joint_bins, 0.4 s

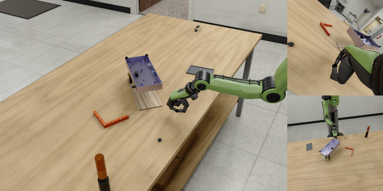R joints 13 12 85 -63 19, 564 -268 45, 0 0 -100, 95 -31 0, 5, tips 18 32 107, 18 60 108, 7 45 66, -10 41 59. Torso joints 761. Base. Camera 478 847 937, 17 -80 -58, -98 -19 -4

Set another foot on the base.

154 137 138 89 135 3 128 128 128 128 128 128 128 128 128 128 128 128 128 128 128 128
